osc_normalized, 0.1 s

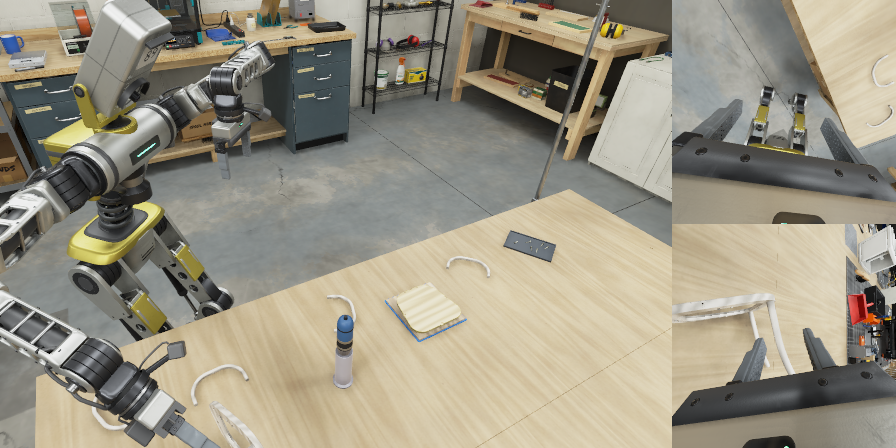R 562 -569 223, 74 -3 -68, 63 -34 70, 52. L 338 45 359, 0 0 -100, 0 -100 0, 110. Base. Camera 836 -840 907, -20 77 -60, 96 27 2

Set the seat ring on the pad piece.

[0.007, 0.002, -0.010, 0.000, 0.000, 0.000, 0.05, 0.000, 0.000, 0.000, 0.000, 0.000, 0.000, -1.00, 0.000, 0.000, 0.000]
